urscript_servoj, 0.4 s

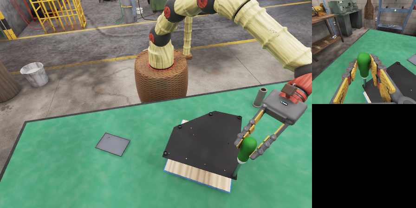R joints -23 40 17 55 -64 77 -72, 829 83 309, 39 -79 -48, -89 -45 1, 35. Torso joints 136. Base. Camera 1067 -198 776, -71 10 -70, 20 98 -6
servoj([-0.4064, 0.6899, 0.3044, 0.9682, -1.1163, 1.3495, -1.2512])
rq_move(187)
set_torso([0.136])
set_base([0.000, 0.000, 0.0000])

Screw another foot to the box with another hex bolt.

servoj([-0.4060, 0.6948, 0.3076, 0.9688, -1.1168, 1.3467, -1.2469])
rq_move(205)
set_base([0.000, 0.000, -0.0001])
